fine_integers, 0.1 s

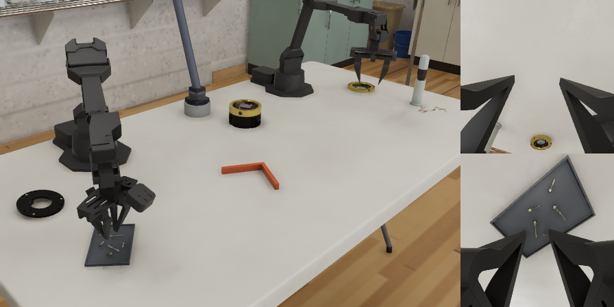R 494 -685 50, -3 1 -100, -29 96 2, 30. L 505 340 181, 1 -1 -100, -89 -45 -1, 60. Camera 1310 -1138 703, -63 63 -45, 70 71 2
49372,-68511,5000,4592,-30837,-232,3041,50543,33964,18105,26699,-16507,256,5967

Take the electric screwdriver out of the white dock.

49373,-68510,5009,4586,-30849,-215,3087,51500,38563,18592,28001,-14187,186,5960
